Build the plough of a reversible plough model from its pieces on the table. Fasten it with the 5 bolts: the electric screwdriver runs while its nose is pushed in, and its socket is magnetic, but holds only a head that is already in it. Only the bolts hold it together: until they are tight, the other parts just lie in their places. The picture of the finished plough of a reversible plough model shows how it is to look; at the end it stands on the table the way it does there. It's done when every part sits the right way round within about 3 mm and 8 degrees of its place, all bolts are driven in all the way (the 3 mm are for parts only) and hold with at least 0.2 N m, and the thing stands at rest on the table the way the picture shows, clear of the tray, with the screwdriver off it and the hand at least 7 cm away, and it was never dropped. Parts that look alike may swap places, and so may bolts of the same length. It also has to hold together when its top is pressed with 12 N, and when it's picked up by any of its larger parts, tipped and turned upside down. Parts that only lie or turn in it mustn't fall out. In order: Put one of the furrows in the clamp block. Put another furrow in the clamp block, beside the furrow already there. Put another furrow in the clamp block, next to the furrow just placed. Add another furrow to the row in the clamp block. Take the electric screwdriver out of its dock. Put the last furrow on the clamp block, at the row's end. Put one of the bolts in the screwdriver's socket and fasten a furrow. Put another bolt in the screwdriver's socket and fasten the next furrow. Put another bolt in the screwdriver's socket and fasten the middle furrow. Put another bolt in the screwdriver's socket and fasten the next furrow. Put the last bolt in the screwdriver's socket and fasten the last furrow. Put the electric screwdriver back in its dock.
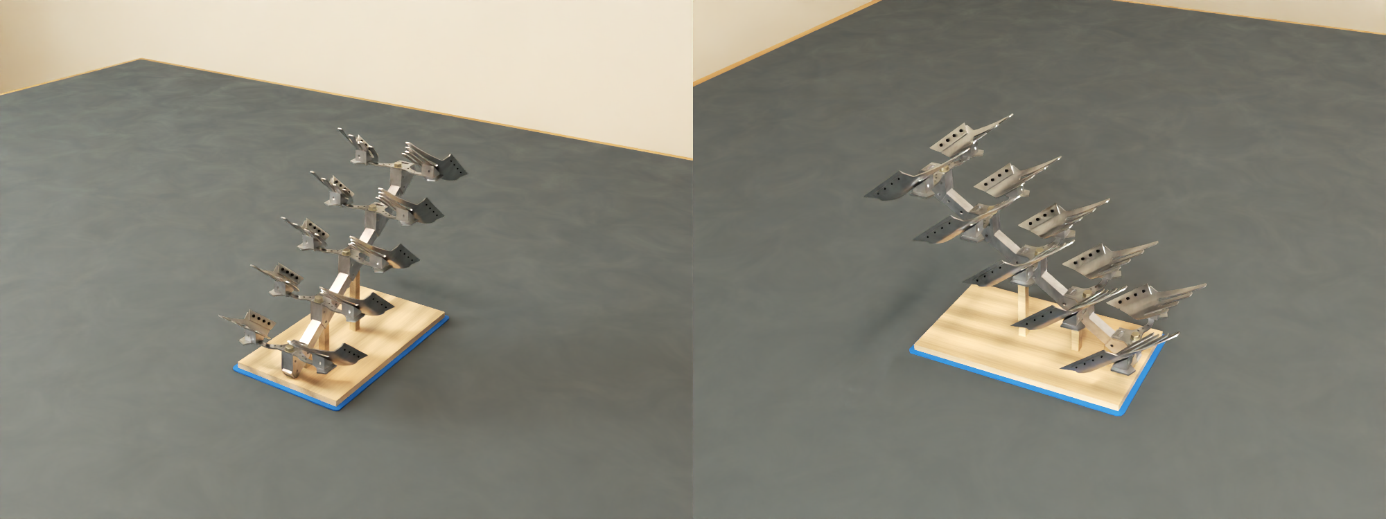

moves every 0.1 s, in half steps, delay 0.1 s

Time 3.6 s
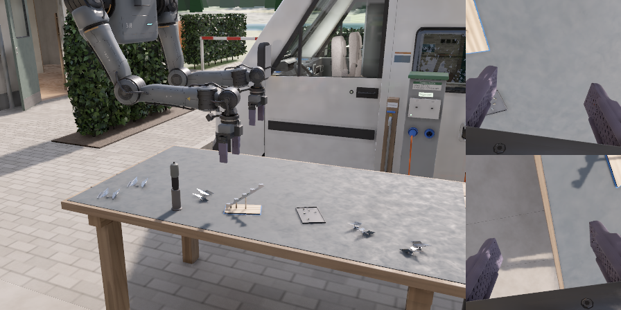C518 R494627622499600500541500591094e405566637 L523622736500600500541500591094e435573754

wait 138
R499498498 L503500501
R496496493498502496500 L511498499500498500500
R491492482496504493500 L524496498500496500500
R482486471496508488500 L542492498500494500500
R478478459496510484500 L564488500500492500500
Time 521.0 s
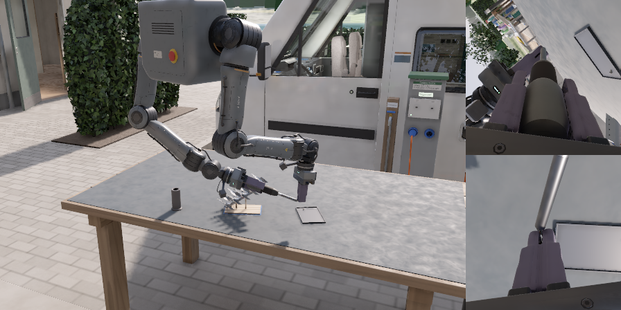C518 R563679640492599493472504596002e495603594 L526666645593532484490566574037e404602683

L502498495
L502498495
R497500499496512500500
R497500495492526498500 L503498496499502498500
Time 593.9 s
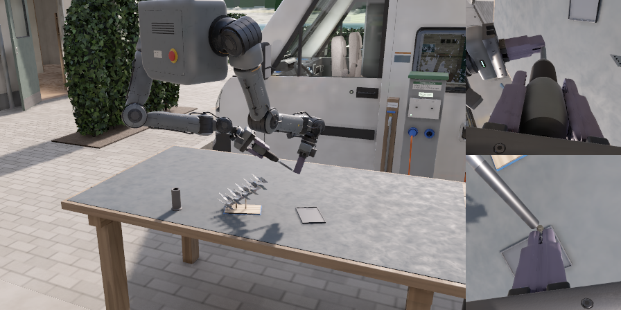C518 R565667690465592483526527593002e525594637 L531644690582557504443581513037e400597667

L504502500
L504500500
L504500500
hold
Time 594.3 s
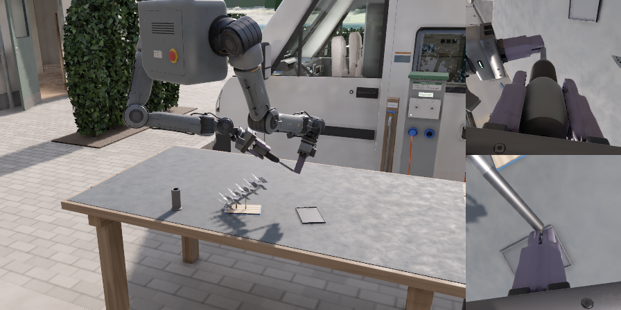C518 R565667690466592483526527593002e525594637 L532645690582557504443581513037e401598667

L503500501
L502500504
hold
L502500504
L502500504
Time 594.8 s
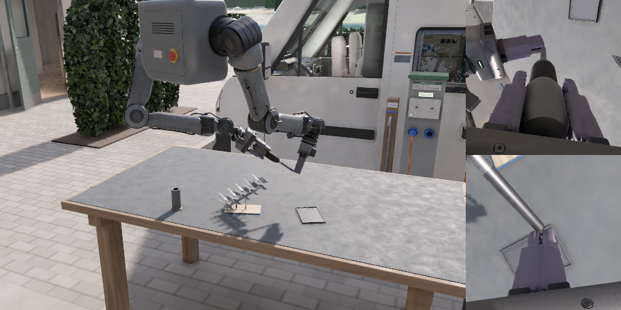C518 R565667690466592483526527593002e525594637 L532645690582557503443581513037e401598668

L502500504
R498498501501498502500 L503500505502498499500
R499500503508488502500
R497500504515476503500 L503500501
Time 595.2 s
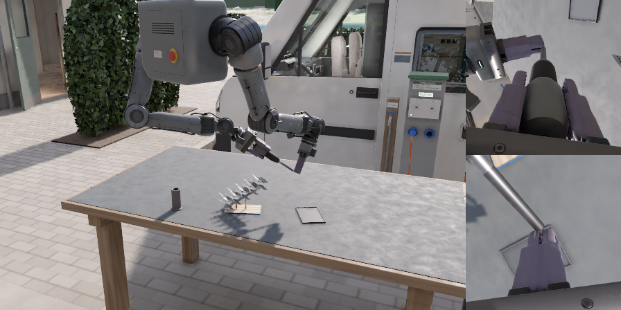C518 R565667690466592483526527593002e525594637 L532645690582557503443581513037e401598668

R496500505520470503500
R498500505520470503500 L503500501
R498500505520470503500
R498500505518472504500 L504498503504500498500
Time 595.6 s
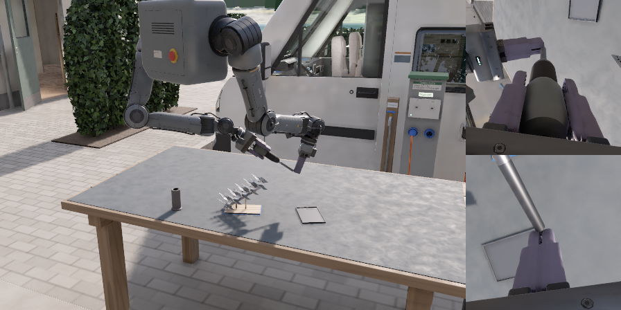C518 R565667691467594489506514599001e522596635 L532645690582557504443581513037e401598668

R497500504511482503500 L503498501511506499500
R498500501 L503498501520512499500
L503500501524516498500
R497500499501500502500 L501500502525518500500
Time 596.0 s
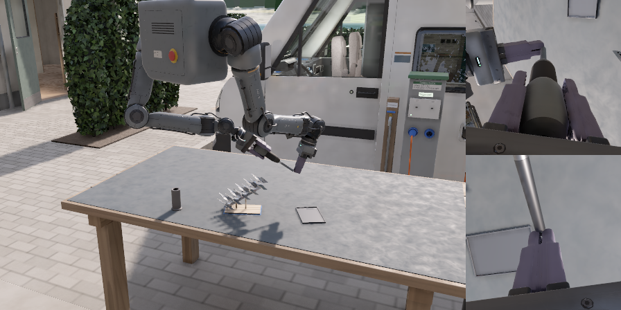C518 R565667692467594493493505600001e520596635 L533645690582557504444579525037e400599671

L501498502525518500500
L501498502525516500500
L501498502526516498500
L501498502524518498500
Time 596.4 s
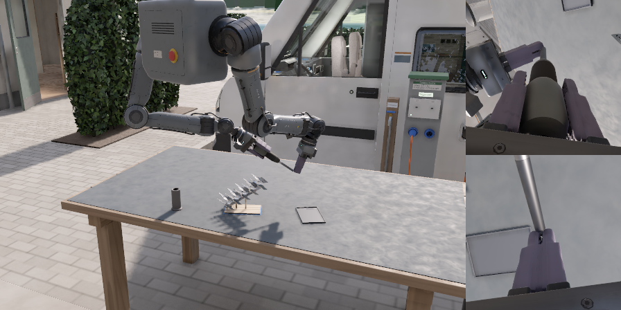C518 R565667692467594493493505600002e520596635 L532645690582557504448572546037e399599676

L501498502525518500500
R500502500 L503498501527516499500
L503500501524516498500
L503498501524516498500
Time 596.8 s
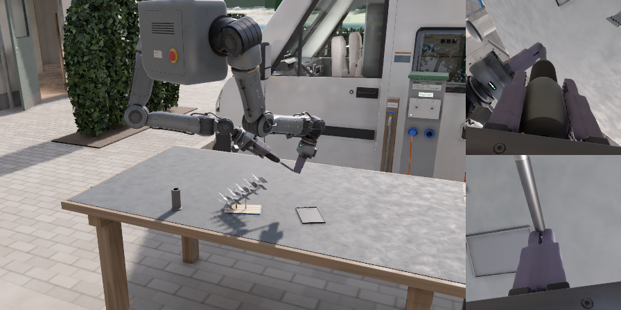C518 R565668692467594493493505600001e520596635 L532645690582557504454560565037e399600681

R498498501 L502496504524516498500
L503498501524516498500
L503498501524518498500
L503498501526516498500
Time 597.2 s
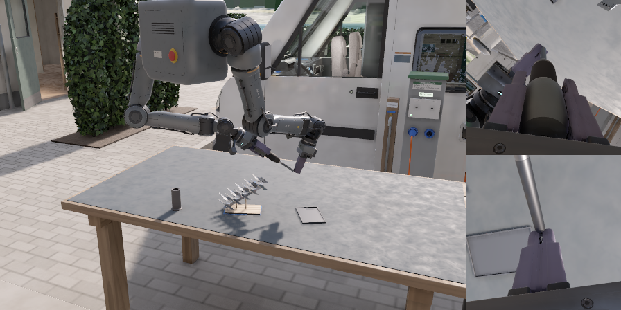C518 R565668692467594493493505600002e520596635 L532645690582557504464547580037e398601686

L503498501526516498500
L503498501524516498500
L503498501524516498500
L503496501524518498500
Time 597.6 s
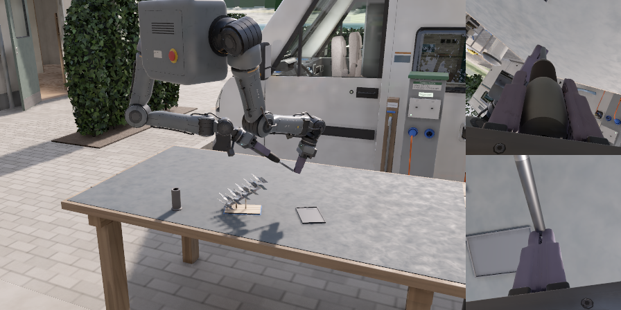C518 R565667692467594493493505600001e520596635 L532645690582557504473533591037e398601690

L502496499524518498500
L503498501521514498500
L502498499505502497500
L503498501487492498500
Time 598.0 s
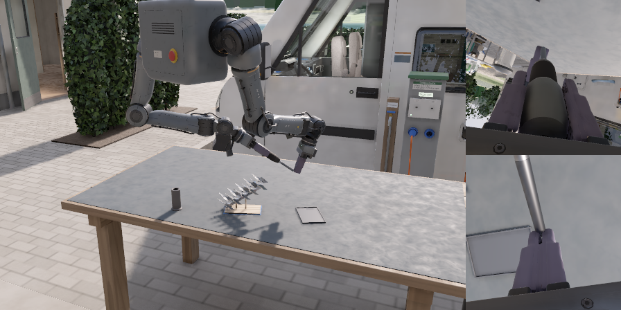C518 R565667692467594493493505600001e520596635 L532645690582557504485515598037e398601694

L503498501478486498500
L501498502478484496500
L500498500486490496500
hold
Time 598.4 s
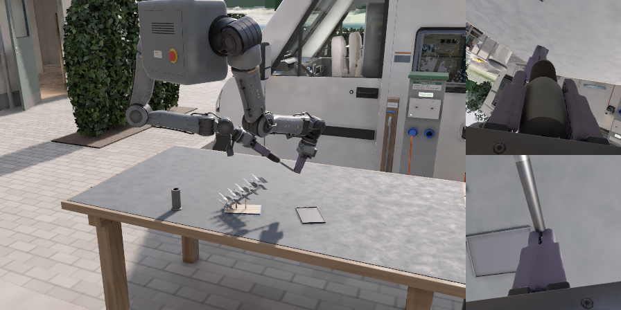C518 R565667692467594493493505600002e520596635 L532645690582557504476528593037e398601691

R501500502
L503498501
hold
hold
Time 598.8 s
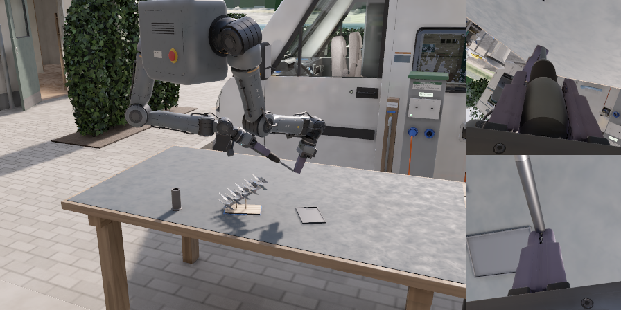C518 R565667692467594493493505600002e520596635 L532645690582557504475530592037e398601690

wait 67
R500500500500500500514
R500502500500500500509
hold
hold
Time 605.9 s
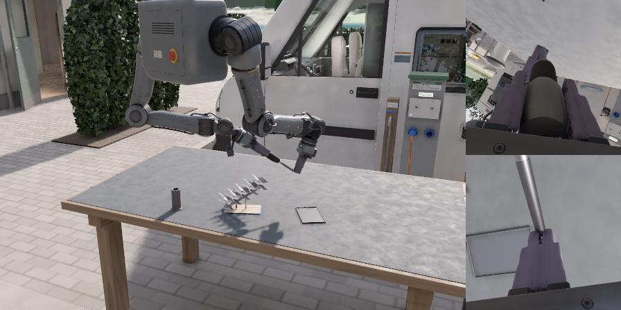C518 R565668692466594493493505600015e520596635 L533645691582557504475530592037e398601690

hold
hold
hold
R503502501 L496496500
R509506500500500500540 L488490499
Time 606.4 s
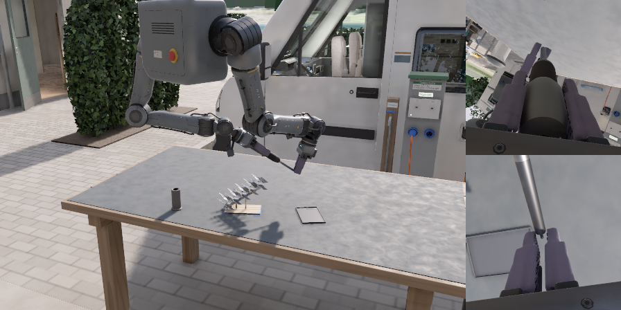C518 R565668692467594493493505600011e520596635 L532645690582557504475530592037e398601690

R515508499499502498540 L486486499498498501500
R521510493501504497540 L486486499496498502500
R528512480499506494540 L487488498492496506500
R537514467499510489537 L492488498490494510500e500500500
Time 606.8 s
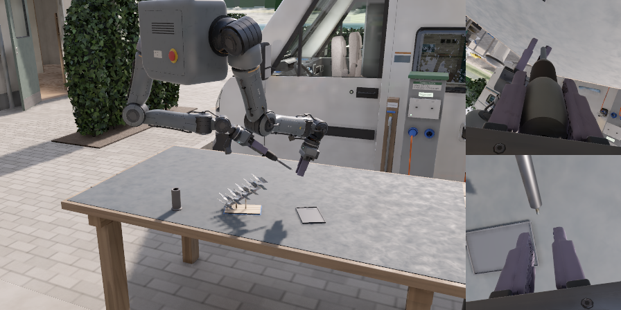C518 R570670690469595493495505600037e523596635 L529643690581559503473532591037e395600690

R546516450500514487500 L495486496484492513500
R552520436498518483500 L495484498480490518500
R552520423499520480500 L495480498479486520500
R550516412499522480500 L496478497480484522500
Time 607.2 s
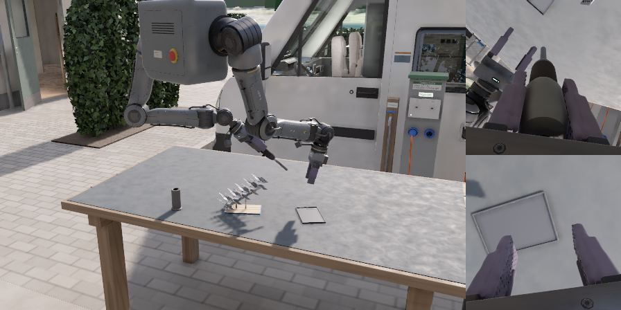C518 R580674677480598496509506599060e522599626 L528639690572570501461539583037e398601687

R549512406500522479500 L494478494478484523500
R547508409500522479500 L493478495480482522500
R542506421500518482500 L492478493483480523500
R537502437501514486500 L494478492484480525500
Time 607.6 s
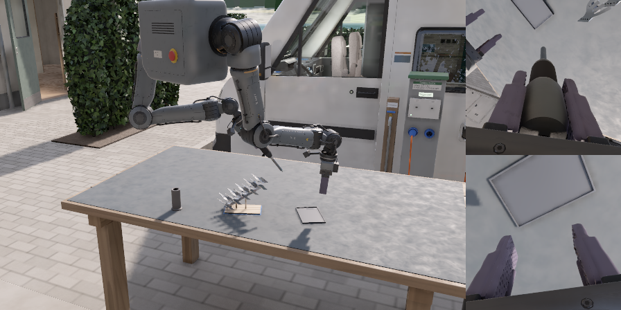C518 R591677657494600498526503597060e518602616 L526635688558582498443542570037e405602683

R529500457502512490500 L495478491485480524500
R517500473501508493500 L494478489486478525500
R510500485500504496500 L494482489489478526500
R503500494 L495484487491478525500
